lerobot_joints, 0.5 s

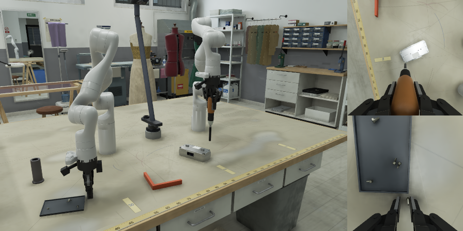R joints -18 43 21 105 -25 36 -56, 449 -568 25, 0 0 -100, -94 34 0, 19. L joints 43 23 14 81 -6 77 -111, 449 66 288, 0 0 -100, -99 14 0, 36. Camera 1424 -866 599, -78 56 -27, 58 81 0
{"right_j1.pos": -17.7, "right_j2.pos": 43.4, "right_j3.pos": 20.8, "right_j4.pos": 105.2, "right_j5.pos": -24.8, "right_j6.pos": 35.8, "right_j7.pos": -56.0, "right_grip.pos": 22, "left_j1.pos": 43.2, "left_j2.pos": 23.4, "left_j3.pos": 13.9, "left_j4.pos": 81.0, "left_j5.pos": -5.6, "left_j6.pos": 76.6, "left_j7.pos": -111.3, "left_grip.pos": 42}

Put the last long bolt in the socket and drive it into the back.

{"right_j1.pos": -16.5, "right_j2.pos": 43.2, "right_j3.pos": 20.9, "right_j4.pos": 105.7, "right_j5.pos": -25.0, "right_j6.pos": 35.5, "right_j7.pos": -56.9, "right_grip.pos": 22, "left_j1.pos": 43.2, "left_j2.pos": 23.3, "left_j3.pos": 14.0, "left_j4.pos": 80.9, "left_j5.pos": -5.6, "left_j6.pos": 76.8, "left_j7.pos": -111.3, "left_grip.pos": 23}
